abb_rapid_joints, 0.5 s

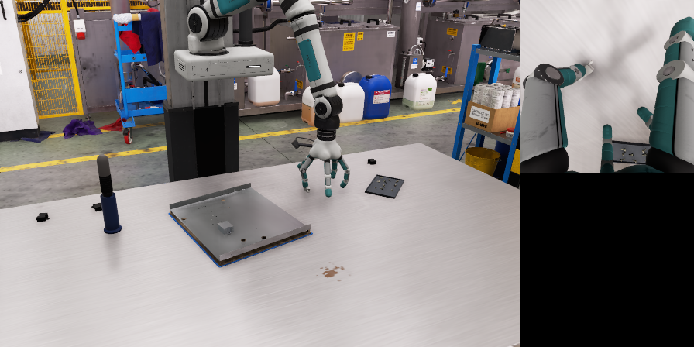R joints -26 60 97 1 24 -60, 530 235 26, 0 0 -100, 7 100 0, 109, tips 0 -63 147, 112 -37 130, 37 51 147, -37 50 147, -108 -35 134. Torso joints 780. Base. Camera 1702 -468 650, -85 35 -40, 38 93 0
MoveAbsJ [-26.4,59.5,96.6,0.5,23.8,-59.9], vmax, fine, tool0;
g_MoveTo 109.0;
Set_thumb [0.0,-62.7,146.6];
Set_index [111.8,-36.5,130.2];
Set_middle [36.5,50.7,146.6];
Set_ring [-36.6,50.5,146.6];
Set_little [-108.0,-34.7,133.6];
Set_torso [780.0];
Set_base [0.0,0.0,0.0];

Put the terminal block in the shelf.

MoveAbsJ [-25.9,59.5,97.0,0.6,23.2,-60.5], vmax, fine, tool0;
g_MoveTo 109.9;
Set_thumb [0.0,-63.6,146.6];
Set_index [112.9,-36.3,128.9];
Set_middle [36.6,50.9,146.5];
Set_ring [-36.8,50.8,146.6];
Set_little [-112.1,-36.0,129.6];
Set_base [-0.2,0.0,0.0];
